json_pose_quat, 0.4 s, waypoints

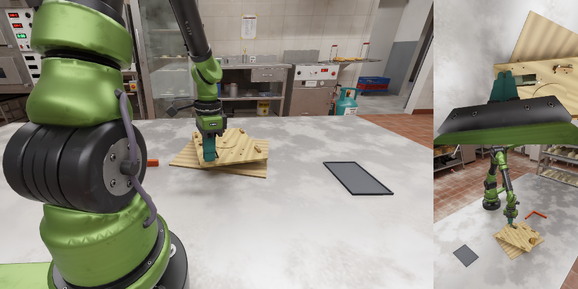R 315 -114 50, 0 1 -100, 97 25 0, 5. Camera -174 -122 314, 90 -2 -43, -3 -100 -1
{"arm": {"position": [0.315, -0.114, 0.050], "rotation": [0.004, -0.612, -0.791, -0.002], "gripper": 0.005}}

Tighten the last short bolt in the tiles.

{"arm": {"rotation": [0.000, -0.623, -0.782, -0.002]}}
